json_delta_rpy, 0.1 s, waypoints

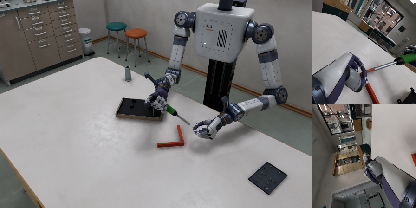R 667 -34 267, 50 68 53, 81 -16 -56, 0, tips 54 100 78, 22 37 69, 5 34 72, -11 38 76, -29 47 79. L 580 88 80, 29 -89 -35, -94 -33 7, 0, tips 18 -39 106, 20 -52 108, 7 -45 63, -10 -43 56, -22 -42 51. Base. Camera 1403 373 856, -69 -41 -59, -51 86 0

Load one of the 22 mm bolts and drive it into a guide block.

{"right": {"position": {"x": -0.7, "y": 0.8, "z": -0.2}, "rotation": {"roll": -0.2, "pitch": 0.2, "yaw": 0.0}, "thumb": {"thumb_x": 0.0, "thumb_y": 0.0, "thumb_z": 0.1}, "index": {"index_x": 0.0, "index_y": 1.2, "index_z": -3.0}, "middle": {"middle_x": 0.3, "middle_y": 1.5, "middle_z": -3.9}, "ring": {"ring_x": 0.0, "ring_y": 1.2, "ring_z": -3.4}, "little": {"little_x": 0.3, "little_y": 0.6, "little_z": -1.0}}, "left": {"position": {"x": -2.3, "y": -1.6, "z": 2.7}, "rotation": {"roll": 2.4, "pitch": 4.7, "yaw": -1.2}, "grip": 0.01, "thumb": {"thumb_x": 0.6, "thumb_y": -3.6, "thumb_z": -1.6}, "index": {"index_x": -0.3, "index_y": 3.8, "index_z": -2.4}, "middle": {"middle_x": 0.0, "middle_y": 0.0, "middle_z": -0.1}, "ring": {"ring_x": -0.1, "ring_y": -0.2, "ring_z": -0.2}, "little": {"little_x": 0.4, "little_y": 0.0, "little_z": -0.1}}, "base": {"forward": -0.2, "left": -0.6, "turn_left": 0.0}}
